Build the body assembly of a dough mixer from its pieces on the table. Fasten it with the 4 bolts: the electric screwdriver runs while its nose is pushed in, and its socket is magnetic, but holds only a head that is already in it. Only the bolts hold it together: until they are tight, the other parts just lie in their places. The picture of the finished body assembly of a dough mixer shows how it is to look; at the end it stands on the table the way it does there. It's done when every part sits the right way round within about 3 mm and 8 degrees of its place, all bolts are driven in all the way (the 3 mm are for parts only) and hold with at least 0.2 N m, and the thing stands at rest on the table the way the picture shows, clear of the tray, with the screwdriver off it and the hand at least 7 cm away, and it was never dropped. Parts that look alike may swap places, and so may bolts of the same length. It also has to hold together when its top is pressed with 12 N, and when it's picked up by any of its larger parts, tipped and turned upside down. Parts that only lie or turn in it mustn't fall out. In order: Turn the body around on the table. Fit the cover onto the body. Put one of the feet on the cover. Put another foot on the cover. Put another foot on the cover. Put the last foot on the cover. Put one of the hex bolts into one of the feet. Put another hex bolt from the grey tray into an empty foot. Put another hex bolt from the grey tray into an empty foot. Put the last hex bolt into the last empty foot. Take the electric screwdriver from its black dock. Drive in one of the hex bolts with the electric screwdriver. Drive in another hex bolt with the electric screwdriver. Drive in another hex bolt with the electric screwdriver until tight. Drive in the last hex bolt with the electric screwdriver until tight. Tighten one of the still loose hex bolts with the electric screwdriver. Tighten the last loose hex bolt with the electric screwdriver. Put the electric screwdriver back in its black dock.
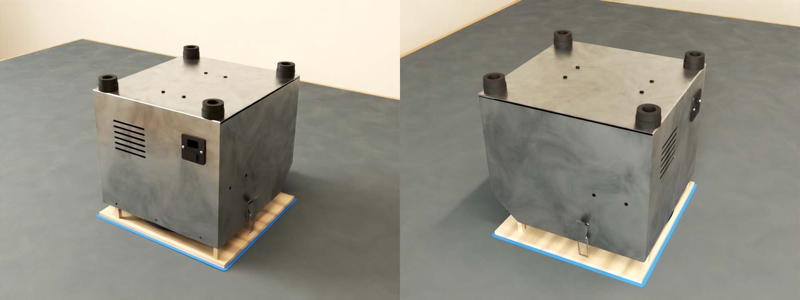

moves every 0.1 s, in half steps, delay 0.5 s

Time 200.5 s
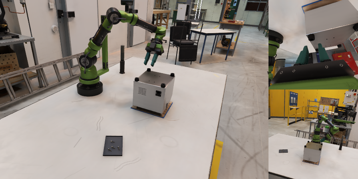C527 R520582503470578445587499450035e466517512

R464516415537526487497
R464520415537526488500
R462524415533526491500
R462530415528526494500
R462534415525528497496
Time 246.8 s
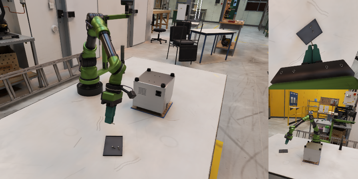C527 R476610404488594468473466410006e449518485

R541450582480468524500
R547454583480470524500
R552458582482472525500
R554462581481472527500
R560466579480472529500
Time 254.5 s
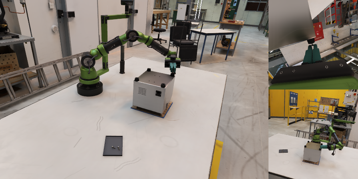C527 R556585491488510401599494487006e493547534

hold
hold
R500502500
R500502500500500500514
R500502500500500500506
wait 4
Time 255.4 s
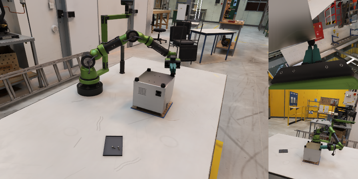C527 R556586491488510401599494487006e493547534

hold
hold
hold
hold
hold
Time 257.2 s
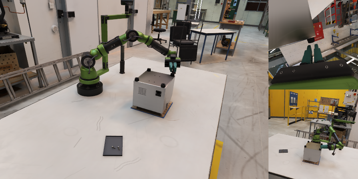C527 R556583493488510401599494487012e492546536

hold
hold
hold
hold
hold
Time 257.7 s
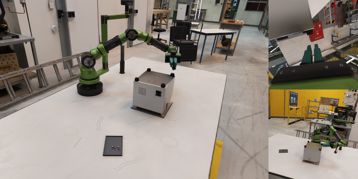C527 R556579496488510401599494487012e492546538

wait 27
R500498500
R497486501496498505500
R495470502489498511500
R488448493482498519500
R479428477474498529500
R467420457471500536500e469454492
R457426438472502540500
R452438426475504544500
R449450420477506549500
R447462415480508552500
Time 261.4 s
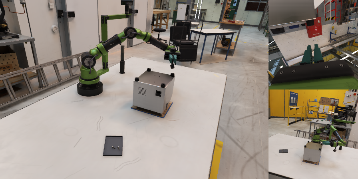C527 R554568494489496401599507489012e488542540

R448472413485510556500
R448480413490512558500
R449488416493512562500
R451496417499510564500
R454500420503510565500
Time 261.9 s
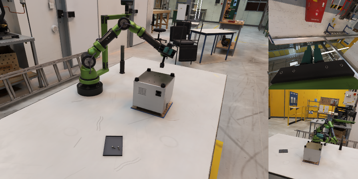C527 R542554477493472404590540482012e481531536

R455506423505508566500
R456512425506506567500
R456516430509506566500
R457518434509504566500
R460524437512500564500
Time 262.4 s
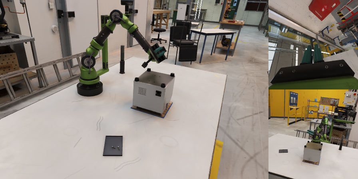C527 R528550454504464407552581471012e471521528

R462528438513498565500
R463532441513496565500
R462534443516492564500
R464538443516490564500
R465540446516488564500
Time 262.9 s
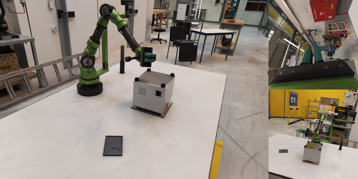C527 R517554435518478404493597476012e459514520

R466544448519486563500
R466546450521484562500
R464550454522480560500
R463554456523478558500
R465558458523476558500
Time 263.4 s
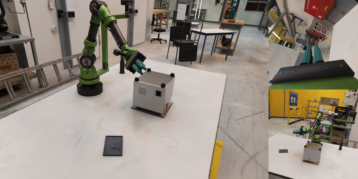C527 R507563419529505405439578486012e447510514

R466558461525472557500
R467562464526470555500
R467566464529468554500
R468570466530466550500e541528443
R468572471531466548500
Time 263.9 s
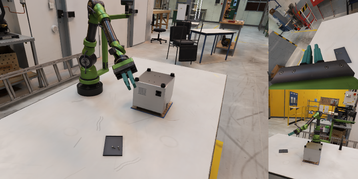C527 R496578405532544416407532482012e446510510

R471576476532464545500
R470578478535462543500
R471578480536462540500
R475578486536464535500
R478576491533466530500
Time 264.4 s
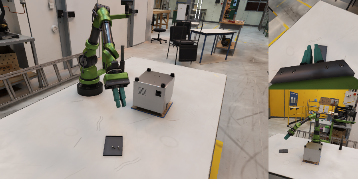C527 R488595395524577441410494456012e456516496

R482572495531468525500
R486564497529472520500
R490558498528476517500
R492552499523480513500
R495546502519482512500
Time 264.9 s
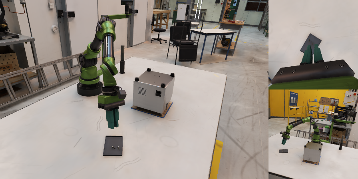C527 R481616390507597476435486426012e464531476

R497532501514488508500
R497520501509492505500
R498510499506496502500
R500504500
hold
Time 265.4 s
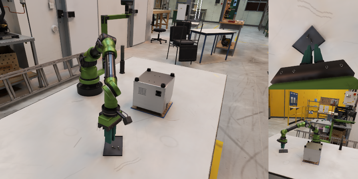C527 R478630390496600498453496412012e465545464

hold
hold
hold
hold
hold
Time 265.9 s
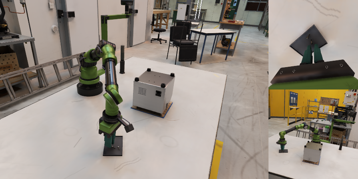C527 R477634390492600504458501409012e465551459

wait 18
R502504501498502499500
R501506503497504497500
R501510503496506494500
R502512501497506492500
R502512501498504495500
R502510501e493500495
R502508501
R498506499
hold
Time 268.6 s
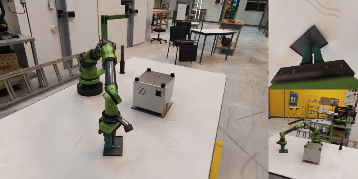C527 R478636391495600502455500411012e465550460

hold
R499504502502500501488
hold
hold
hold
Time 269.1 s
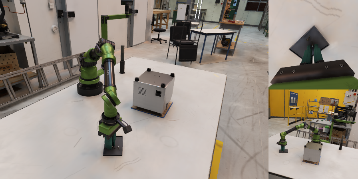C527 R478638391497600501454500411012e465550460

hold
hold
R499504502500500500500
hold
hold
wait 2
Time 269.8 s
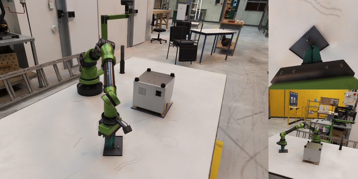C527 R478638391497600502454500411006e464550460

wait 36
R499502502
R499494502502502501500
R505480508505508498500
R514460520513516494500
R525448540523528492500
R539444560532540489500
R552446576541546488500
R560450583545548489500
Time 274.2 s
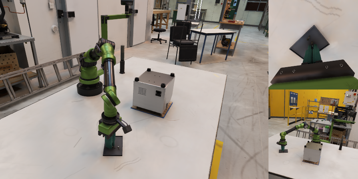C527 R478637391497600502453501412006e464550460

R562454584548546493500
R565452583551546496500
R567450582551544500500
R572450579552542503500
R572446575556540505500
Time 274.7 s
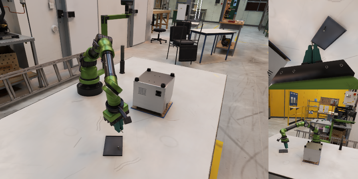C527 R488623405511596527429527435006e461545461

R571442572557538507500
R570438568558534512500
R569436565560530512500
R568434563561526515500
R571434562562524517500
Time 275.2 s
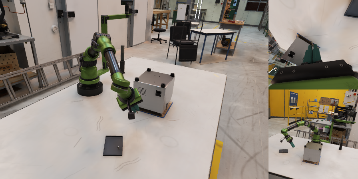C527 R508609429532572561411546492006e459543461

R568436556560520517500
R563446548554516515500
R551460535544510513500
R534478522531506510500
R517490511517504506500
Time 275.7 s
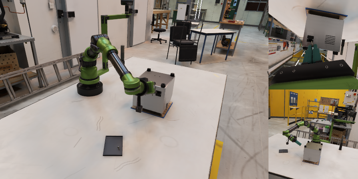C527 R525593445543541580410529533006e459544460

R507498505
hold
hold
hold
hold
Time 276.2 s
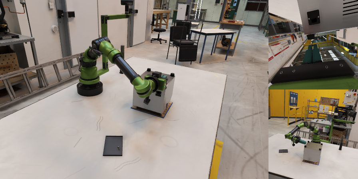C527 R538582455549513586413500549006e460548459

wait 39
R497504497
R495510496
R497516497
R498516499
R500514500
R500512500
R500508500
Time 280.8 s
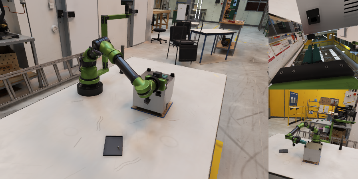C527 R538583455549512586413500550006e460548458

R500506500
hold
hold
hold
hold
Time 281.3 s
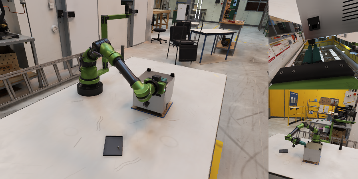C527 R538586454549512586413500550006e461550458

hold
hold
R500500500500500500515
R500500500500500500506
hold
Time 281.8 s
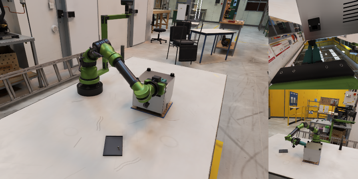C527 R538587454549512586413500550006e461550458

hold
hold
hold
hold
hold
